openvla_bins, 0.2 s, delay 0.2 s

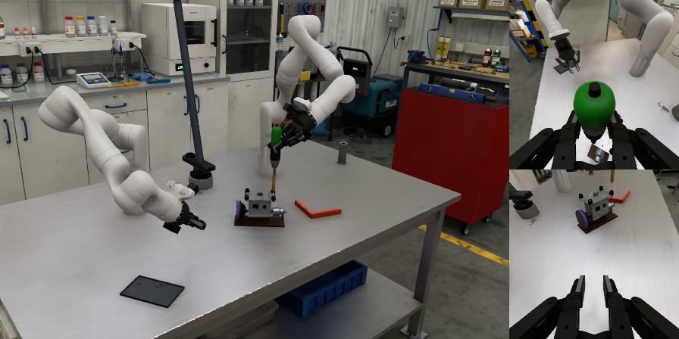R -175 161 1444, 39 35 85, 81 32 -50, 27. L 74 -84 1602, -77 62 -15, -43 -34 83, 34. Camera 804, 4 -93 -36

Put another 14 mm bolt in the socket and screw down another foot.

115 134 116 107 120 147 34 128 128 128 128 128 128 1
